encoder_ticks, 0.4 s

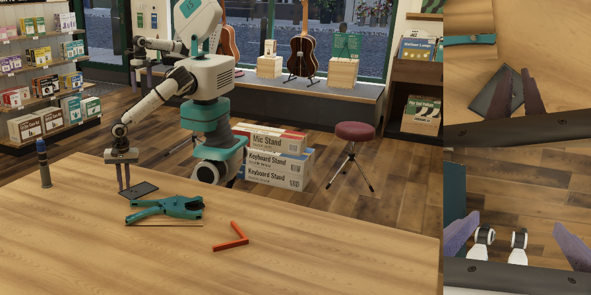R joints 103 19 -84 82 -79 102 -115, 485 -64 268, 0 0 -100, -1 -100 0, 128. L joints 57 132 -101 99 113 -54 -100, 64 648 61, 2 -4 -100, 84 54 -1, 16. Torso joints 330. Base. Camera -980 1870 868, 41 -83 -37, -89 -45 1
3218,2259,1091,2976,1146,3203,740,128,2696,3546,904,3179,3331,1439,908,16,330,0,0,2048

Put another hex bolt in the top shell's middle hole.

3218,2259,1092,2975,1146,3203,740,128,2489,3494,1014,3329,3044,1510,1409,16,330,0,0,2048
